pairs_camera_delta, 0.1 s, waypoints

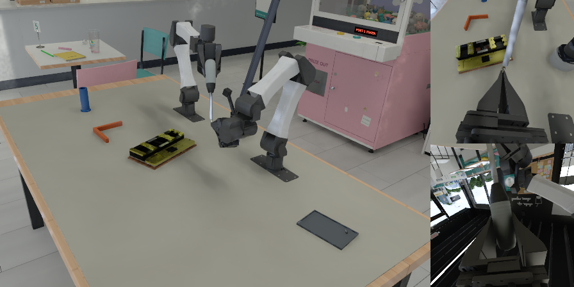R -17 -247 1397, 9 49 -87, 99 -2 10, 37. L -7 -70 1376, -60 14 79, 80 0 61, 2. Camera 723, 3 -89 -45

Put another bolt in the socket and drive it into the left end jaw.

R: position x=+0 y=+0 z=+0 rotation rx=+0.5 ry=+0.2 rz=+0.3 grip=-10 | L: position x=+0 y=-3 z=+2 rotation rx=-0.4 ry=+0.3 rz=-0.1 grip=-2
